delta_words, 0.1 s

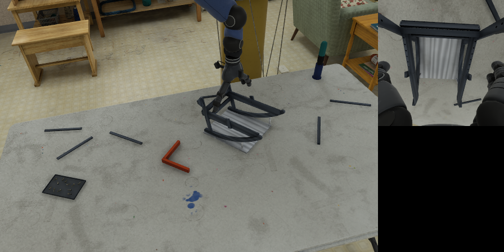R 128 873 1157, 0 100 -1, 64 1 77, 152, tips 0 -119 156, 15 118 160, -15 118 160. Base. Camera 1038, -5 66 75, 100 7 0

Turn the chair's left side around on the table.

R right 5 down 20 near 9 ccw 1t500500500i500500500m500500500 B500500500
